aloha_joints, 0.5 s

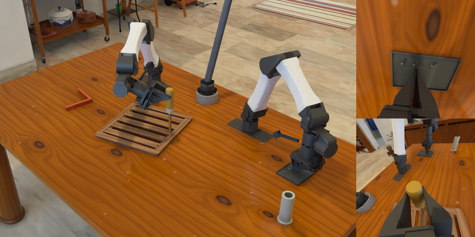R joints 35 33 78 60 25 99, 318 93 192, -47 78 -42, 86 52 1, 31. L joints -71 21 104 55 90 11, 166 586 15, 0 -1 -100, -99 13 0, 1. Camera 1321 1198 1026, -58 -61 -54, -72 69 -2
[-1.245, 0.366, 1.821, 0.961, 1.570, 0.193, 0.02, 0.614, 0.572, 1.361, 1.051, 0.436, 1.736, 0.42]

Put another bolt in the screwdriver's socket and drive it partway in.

[-1.247, 0.356, 1.821, 0.972, 1.570, 0.261, 0.00, 0.614, 0.578, 1.359, 1.048, 0.431, 1.739, 0.28]
